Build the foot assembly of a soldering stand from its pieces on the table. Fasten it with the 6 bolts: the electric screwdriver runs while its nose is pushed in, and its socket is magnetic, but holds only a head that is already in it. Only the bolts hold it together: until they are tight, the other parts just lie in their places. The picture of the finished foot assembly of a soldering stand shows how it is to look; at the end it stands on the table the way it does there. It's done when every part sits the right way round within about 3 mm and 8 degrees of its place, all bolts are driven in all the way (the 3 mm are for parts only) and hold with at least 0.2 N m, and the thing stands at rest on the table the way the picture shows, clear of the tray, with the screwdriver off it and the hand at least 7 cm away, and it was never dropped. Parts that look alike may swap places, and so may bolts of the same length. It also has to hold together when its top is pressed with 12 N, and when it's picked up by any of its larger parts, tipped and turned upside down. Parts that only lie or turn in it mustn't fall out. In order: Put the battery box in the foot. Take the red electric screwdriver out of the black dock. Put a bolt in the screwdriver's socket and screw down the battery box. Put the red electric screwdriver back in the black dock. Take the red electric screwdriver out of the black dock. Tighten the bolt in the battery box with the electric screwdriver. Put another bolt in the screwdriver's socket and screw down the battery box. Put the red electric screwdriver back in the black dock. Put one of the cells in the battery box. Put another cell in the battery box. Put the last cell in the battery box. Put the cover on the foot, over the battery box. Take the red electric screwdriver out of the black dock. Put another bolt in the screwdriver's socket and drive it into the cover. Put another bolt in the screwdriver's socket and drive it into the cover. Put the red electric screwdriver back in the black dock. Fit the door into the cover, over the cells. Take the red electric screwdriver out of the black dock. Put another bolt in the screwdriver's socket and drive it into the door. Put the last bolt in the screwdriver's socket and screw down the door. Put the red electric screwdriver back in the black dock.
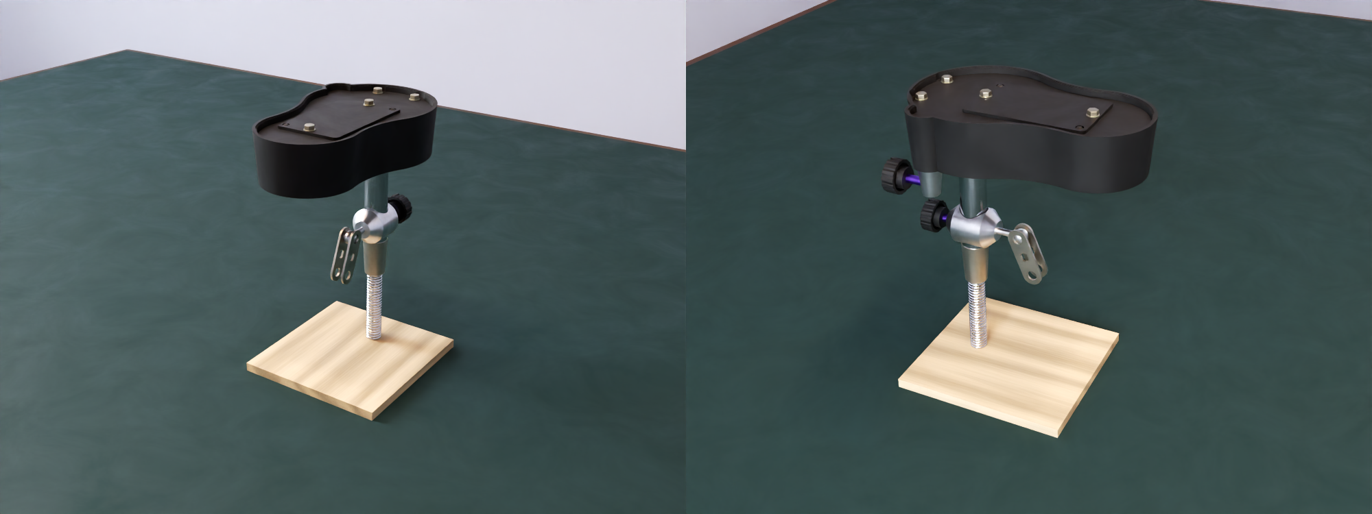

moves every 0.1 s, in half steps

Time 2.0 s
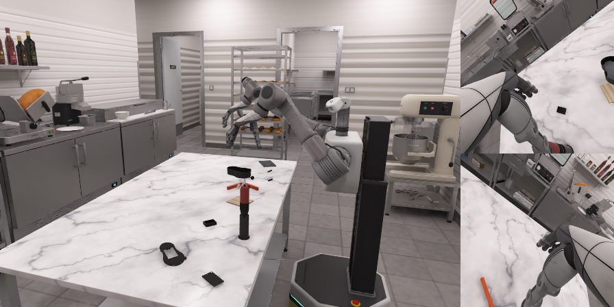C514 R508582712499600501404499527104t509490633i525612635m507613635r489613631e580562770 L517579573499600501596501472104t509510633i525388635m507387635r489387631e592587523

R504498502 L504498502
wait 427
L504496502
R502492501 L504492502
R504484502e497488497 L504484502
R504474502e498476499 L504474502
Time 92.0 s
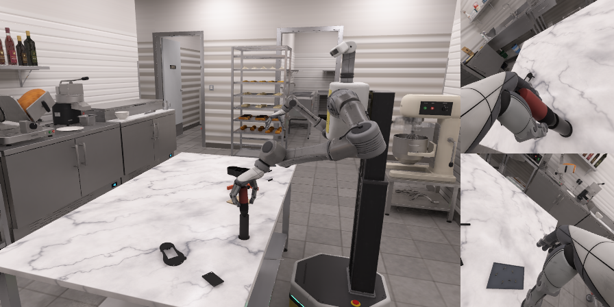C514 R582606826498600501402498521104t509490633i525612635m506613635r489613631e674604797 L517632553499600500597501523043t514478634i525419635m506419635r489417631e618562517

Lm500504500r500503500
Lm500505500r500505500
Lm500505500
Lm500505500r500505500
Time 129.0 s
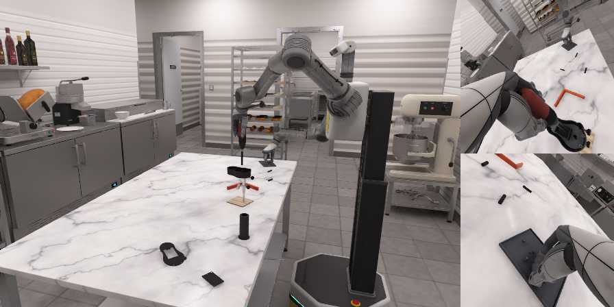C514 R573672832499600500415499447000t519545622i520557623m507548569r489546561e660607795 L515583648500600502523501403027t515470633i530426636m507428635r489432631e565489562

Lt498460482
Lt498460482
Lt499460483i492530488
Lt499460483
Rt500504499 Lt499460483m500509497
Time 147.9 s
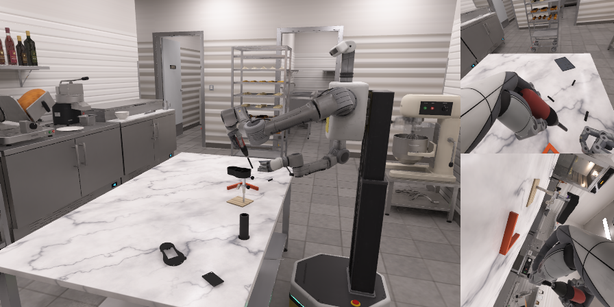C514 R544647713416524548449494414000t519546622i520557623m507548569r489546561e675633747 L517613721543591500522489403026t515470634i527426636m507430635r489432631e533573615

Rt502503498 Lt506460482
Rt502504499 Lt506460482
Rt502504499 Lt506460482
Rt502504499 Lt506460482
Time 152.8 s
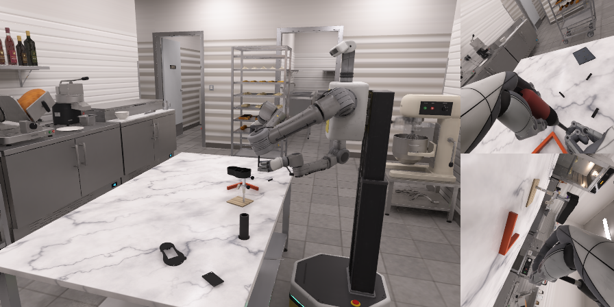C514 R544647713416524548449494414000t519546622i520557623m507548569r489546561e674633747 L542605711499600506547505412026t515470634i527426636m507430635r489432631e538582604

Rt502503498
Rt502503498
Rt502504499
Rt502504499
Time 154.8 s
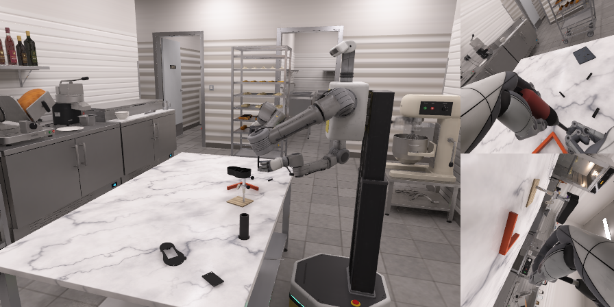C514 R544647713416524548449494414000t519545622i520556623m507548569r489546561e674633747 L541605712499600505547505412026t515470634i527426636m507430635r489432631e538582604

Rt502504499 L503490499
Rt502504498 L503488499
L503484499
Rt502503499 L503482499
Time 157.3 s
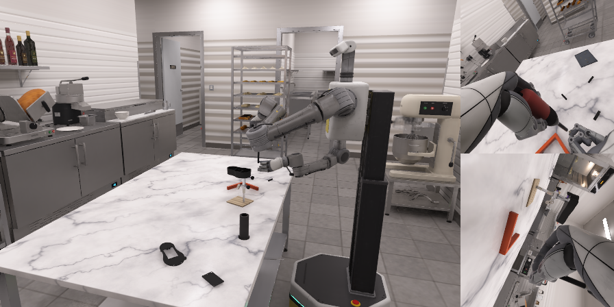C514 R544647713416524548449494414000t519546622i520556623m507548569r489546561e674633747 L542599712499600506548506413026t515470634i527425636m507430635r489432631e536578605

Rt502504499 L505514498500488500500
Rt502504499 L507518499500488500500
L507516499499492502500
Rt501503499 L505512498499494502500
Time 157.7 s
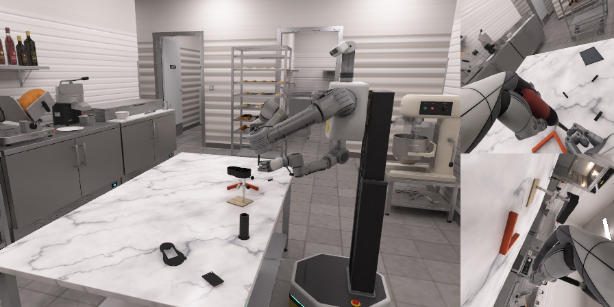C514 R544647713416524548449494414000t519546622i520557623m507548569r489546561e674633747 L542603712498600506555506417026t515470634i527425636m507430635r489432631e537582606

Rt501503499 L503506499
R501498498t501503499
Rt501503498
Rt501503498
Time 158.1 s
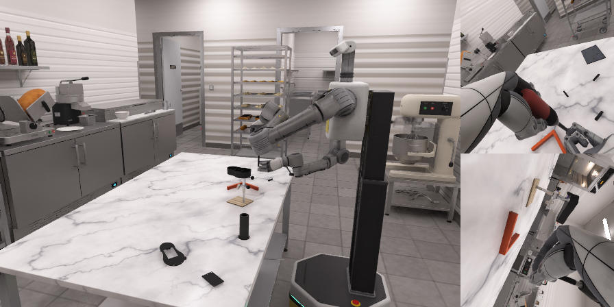C514 R543647713416524548449494414000t519546622i520556623m507548569r489546561e674633747 L542604712498600505556506417026t515470634i527425636m507430635r489432631e538583606

R503498499t501504499
Rt502504499
Rt502504499
Rt501503499 Lt509460482
Rt501503499
Rt501503499
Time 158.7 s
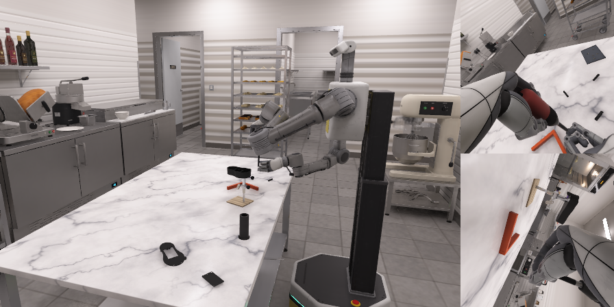C514 R543647713416524548449494414000t519546622i520556623m507548569r489546561e674633747 L542604712498600505556506417026t515470634i527425636m507430635r489432631e538582606

Rt501504499 L501498498t509460482
Rt501504499 L501500498t509460482
Rt501503499 Lt509460482
Rt501503498 L503500499t509460482
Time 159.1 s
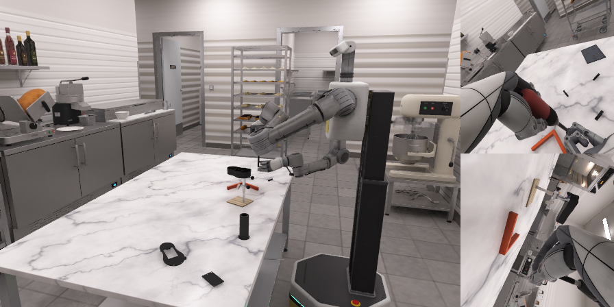C514 R543647713416524548449494414000t519546622i520557623m507548569r489546561e674633747 L542605711498600505556506417026t515470634i527425636m507430635r489432631e538583606

Rt501503498 L503500499t509460482
Rt502504499i501494497 L502500501t509460482
Rt502505499 L500500500t509460482
Rt502505499 L501500498t509460482
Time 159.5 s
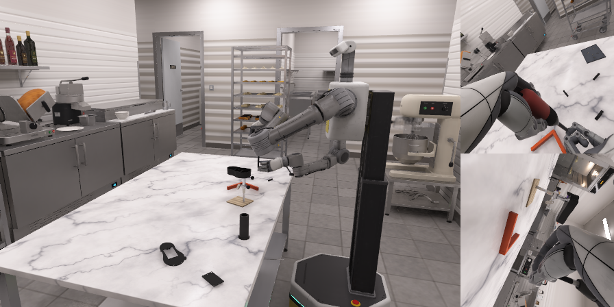C514 R543647713416524548449494414000t519546623i520556623m507548569r489546561e674633747 L542606712498600505556506417026t515470634i527425636m507430635r489432631e538583606

Lt509460482
L503498499t509460482
Lt509460482
Lt509460482
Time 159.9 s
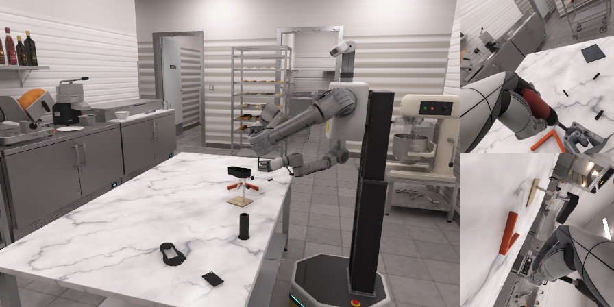C514 R543647713416524548449494414000t519546623i520557623m507548569r489546561e674633747 L542606712498600505556506417026t515470634i527425636m507430635r489432631e538584606

L503494499t509460482
L503490499t509460482
L503488499t509460482
Rt501504498 L503486499t509460482
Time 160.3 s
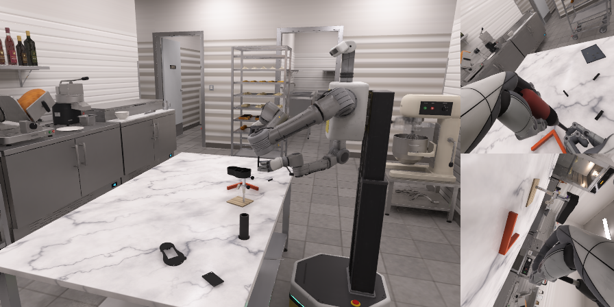C514 R543647713416524548449494414000t519546623i520557623m507548569r489546561e674633747 L542605711498600505556506417026t515470634i527425636m507430635r489432631e538583606

L503484499t509460482
Rt500505498i501495498 L503480499t509460482
L503478499t509460482
L503476499t509460482
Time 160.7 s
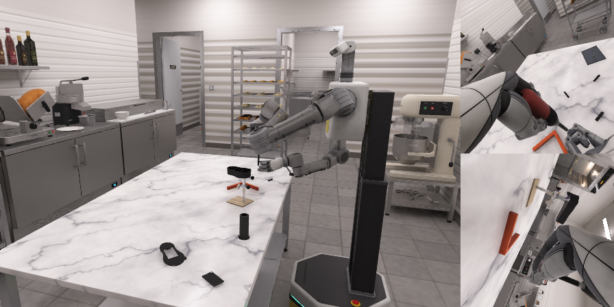C514 R543647713416524548449494414000t519546622i520555623m507548569r489546561e674633747 L542602712498600505556506417026t515470634i527425636m507430635r489432631e537581607

L503502499t509460482
Rm500500501r500500501 Lt509460482
Rm500500502 Lt509460482
Rr500500502 Lt509460482
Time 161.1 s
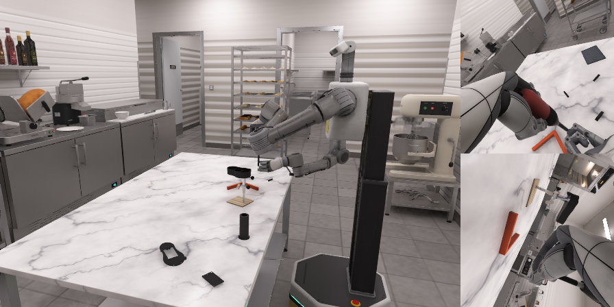C514 R543647713416524548449494414000t519546622i520555623m507548570r489546562e674633747 L542603712498600505556506417026t515470634i527425636m507430635r489432631e537582607

Lt509460482
Lt509460482
Rm500500501r500499500 Lt509460482
Lt509460482
Lt509460482
Lt509460482
Lt509460482
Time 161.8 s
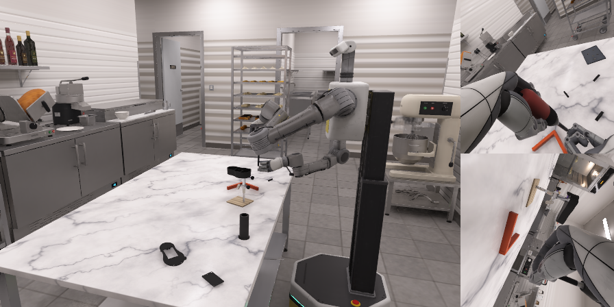C514 R543647713416524548449494414000t519546622i520555623m507548571r489545563e674633747 L542603712498600505556506417026t515470634i527425636m507430635r489432631e537582607

Lt509460482
Lt509460482
Lt509460482
Lt509460482
Lt509460482
Lt509460482
Lt509460482
Lt509460482
Lt509460482
Lt509460482
Lt509460482
Lt509460482
Lt509460482
Lt509460482
Lt509460482
Lt509460482
Lt509460482
Lt509460482
Lt509460482
Lt509460482
Lt509460482
Lt509460482
Lt509460482
Lt509460482
Lt509460482
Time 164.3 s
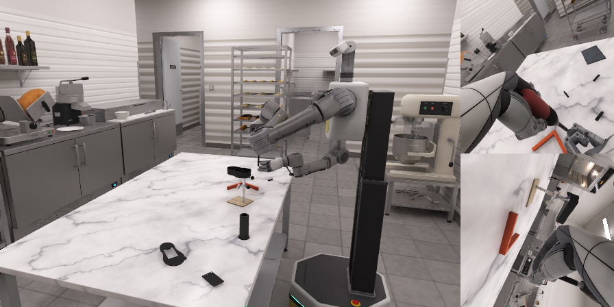C514 R543647713416524548449494414000t519546622i520555623m507548571r489545563e674633747 L542603712498600505556506417026t515470634i527425636m507430635r489432631e537582607

R503498499t500504498r500500501 L501494498t509460482
R508496497t500501499i500499499m499500502r500499503 L501488498t509460482
R513492495t500499499i500501500m499499506r500499506 L496476498t509460482
R521486498496504500500t499494500i499506501m500500505r500499506 L485460495500502500500t509460482
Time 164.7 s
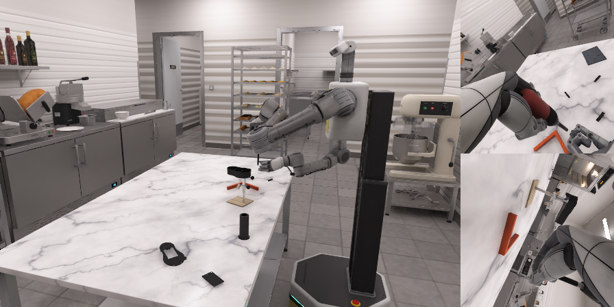C514 R545646713416525548449494414000t519545622i520557623m507547575r489544568e675633747 L541600711498600505556506417026t515470634i527425636m507430635r489432631e537581607

R526476511489512500500t499497500i499503501m500502504r500499505 L470446493500506500500t509460482
R525468531480520495500t499495500i499504500m500500502r500500503 L455430488500508500500t509460482
R522462549474526495500t499494500i499505500m500500502 L445424480500510500500t509460482
R517462569468534494500t499495500m500500502 L441422471500510500500t509460482
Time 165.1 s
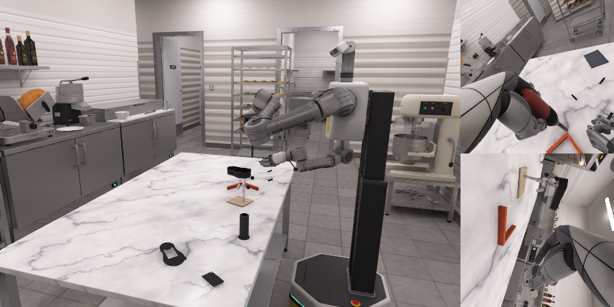C514 R550640721425535556436483425001t518538622i519563624m507548578r489544572e680632746 L531587708498600505551505414026t515470634i527425636m507430635r489432631e533571603

R518466583463538494500m500500502 L440424462502510501500t509460482
R519472590463538494500i500501500 L440430449502510501500t509460482
R518480591464538493500m500499501e503500493 L438438437500510500500t509460482
R517486593464540493500 L441444427500510500500t509460482
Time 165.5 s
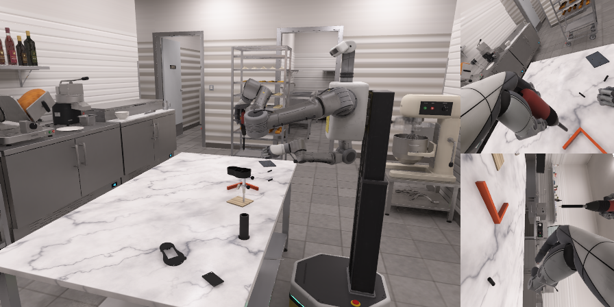C514 R554636740443555561418470451003t517537622i519565624m507547580r489544572e684632744 L518573697499600506544506410026t515470634i527425636m507430635r489432631e531560592

R516490595464540493500 L442448419500510500500t509460482
R518494596464540493500 L450454412500510500500t509460482
R517496598463540494500e479504504 L456460408500510500500t509460482
R518496600463540494500 L465470403500510500500t509460482
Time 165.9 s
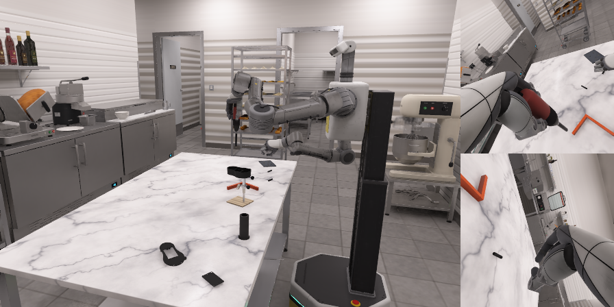C514 R559637760463574556408465485003t517537622i519565624m507547580r489544572e682633743 L507565679499600506537506407026t515470634i527425636m507430635r489432631e535552576

R517498604464538493500 L473480400500510500500t509460482
R518500607464538493500 L486490399500510500500t509460482
R518504607464540493500 L500500403499510497500t509460482
R519506605462540492500 L516510415499510497500t509460482
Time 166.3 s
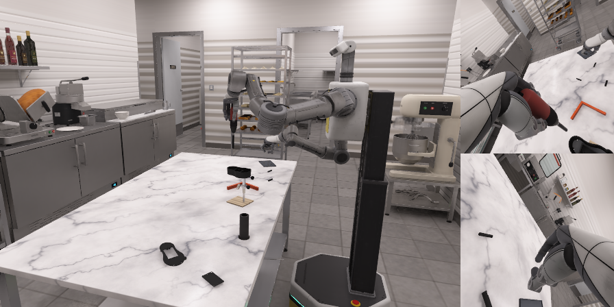C514 R563638781480589542406470519003t517537622i519565624m507547580r489544572e676633747 L504564658500600507530506405026t515470634i527425636m507430635r489432631e543549559

R519508605462538492500 L529520430498510499500t509460482
R519510603464538493500 L538530449498508499500t509460482
R521514604464540493500 L542536466498506499500t509460482
R521518604466540493500 L535542481t509460482
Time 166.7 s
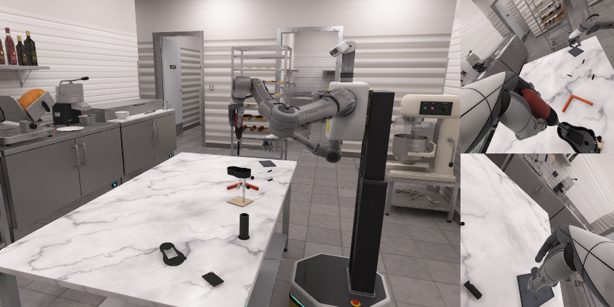C514 R567642801494598519415485550003t517537622i519565624m507547580r489544572e667632754 L511571648500600506524506403026t515470634i527425636m507430635r489432631e553550547

R522520602469540495500 L525546489500502500500t509460482
R521522599476544496500 L515544496501502498500t509460482
R520526597482546496500 L509538500t509460482
R517532593489548500500 L504526500t509460482
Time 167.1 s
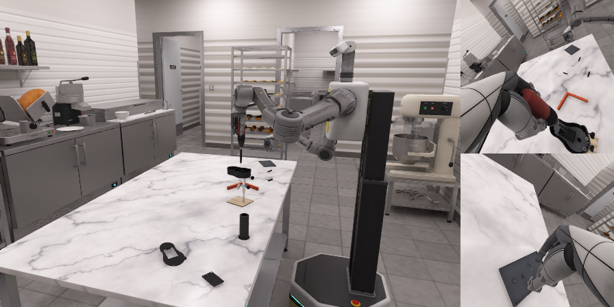C514 R571647821500600502434498575003t517537622i519565624m507547580r489544572e657631759 L514581647501600507524506403026t515470634i527425636m507430635r489432631e557555544

R518538587496550500500e461496509 L504514502t509460482
R515544573500548500500 Lt510460482
R513548559503544499500 L504498500t510460482
R509544543503538499500 Lt510460482
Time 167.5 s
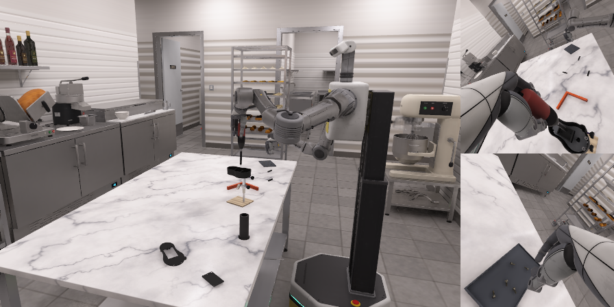C514 R574657835500600500462500592003t517537622i519565624m507547580r489544572e650630760 L514582647500600507524506403026t515470634i527425636m507430635r489432631e557556544

R507536529503528499500 Lt510460482
R504526520503520499500 Lt510460482
R504516511503512499500 Lt510460482
R503506503502506501500 Lt510460482
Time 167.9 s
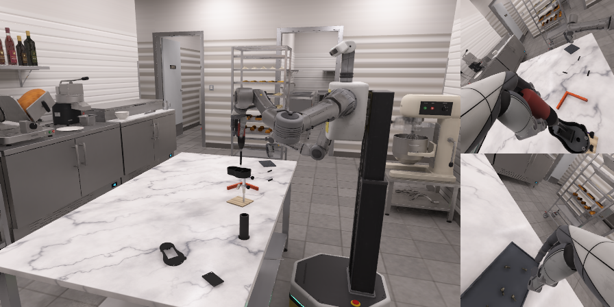C514 R574662838501600501474499597003t517537622i519565624m507547580r489544572e646630759 L514582647501600507524506403026t515470634i527425636m507430635r489432631e557556544

Lt510460482
Lt510460482
Lt510460482
Lt510460482
Lt510460482
Lt510460482
Lt510460482
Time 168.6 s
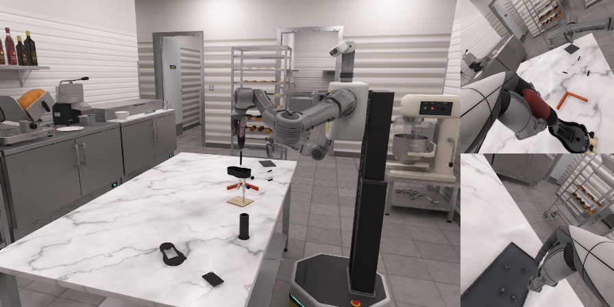C514 R574662838500600501474499597003t517537622i519565624m507547580r489544572e646630759 L514582647501600507524506403026t515470634i527425636m507430635r489432631e557556544

R502498501 Lt510460482
Lt510460482
Lt510460482
Lt510460482
Lt510460482
Lt510460482
Lt510460482
Lt510460482
Lt510460482
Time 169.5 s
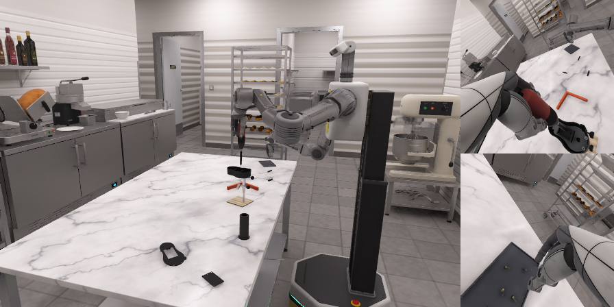C514 R574662839500600501474499597003t517537622i519565624m507547580r489544572e646630759 L514582647501600507524506403026t515470634i527425636m507430635r489432631e557556544

Lt510460482
Lt510460482
Lt510460482
Lt510460482
Lt510460482
Lt510460482
Lt510460482
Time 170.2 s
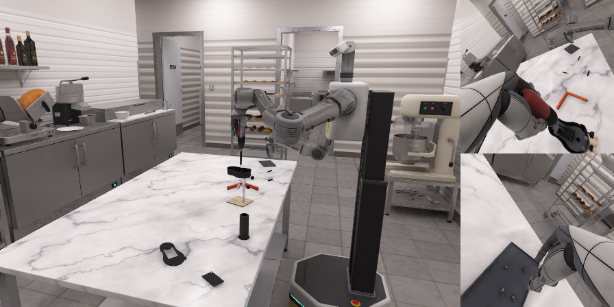C514 R574662839500600501474499597003t517537622i519565624m507547580r489544572e646630759 L514582647501600507524506403026t515470634i527425636m507430635r489432631e557556544

Lt510460482
Lt510459482
Lt510459482
Lt510460482
Lt510460482
Lt510460482
Lt510460482
Lt510460482
Lt510460482
Lt510460482
Lt510460482
Lt510460482
Lt510460482
Lt510460482
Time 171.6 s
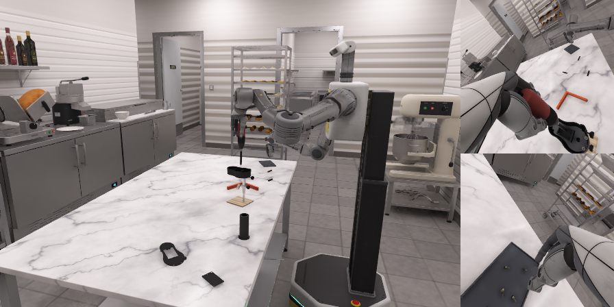C514 R574662839500600501474499597003t517537622i519565624m507547580r489544572e646630759 L514582647501600507524506403026t515470634i527425636m507430635r489432631e557556544

Lt510460482
Lt510460482
Lt510460482
Lt510460482
Lt510460482
Lt510460482
Lt510460482
Lt510460482
Lt510460482
Lt510460482
Lt510460482
Lt510460482
Lt510460482
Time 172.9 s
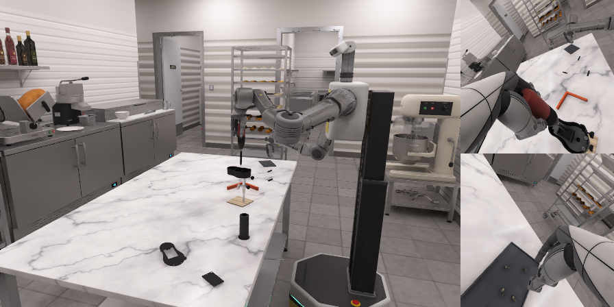C514 R574662839500600501474499597003t517537622i519565624m507547580r489544572e646630759 L514582647501600507524506403026t515470634i527425636m507430635r489432631e557556544

L503500499t510460482
L504508500t510460482
L504518500498500499500t510460482
L503524499t510460482
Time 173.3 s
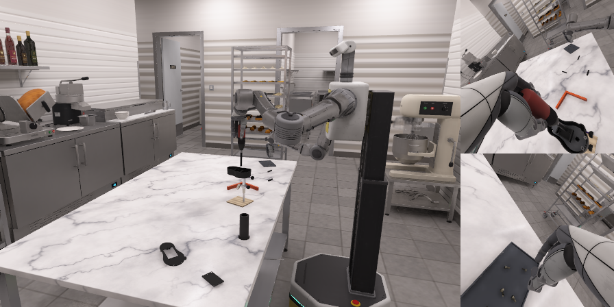C514 R574662839500600501474499597003t517537622i519565624m507547580r489544572e646630759 L514585647501600506524506403026t515470634i527425636m507430635r489432631e557557544

L501524498t510460482
L503516497t510460482
L503508497t510460482
L503502499t510460482
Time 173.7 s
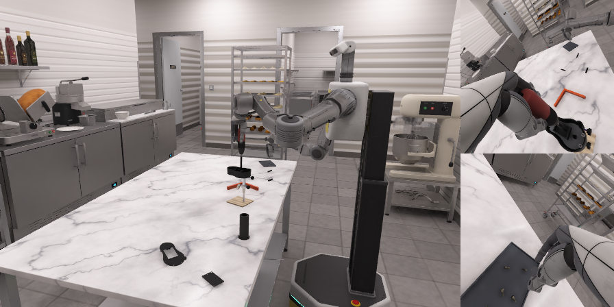C514 R574662839500600501474499597003t517537622i519565624m507547580r489544572e646630759 L514589646501600506524505403026t515470634i527425636m507430635r489432631e558559544

Lt510460482
Lt510460482
Lt510460482
Lt510460482
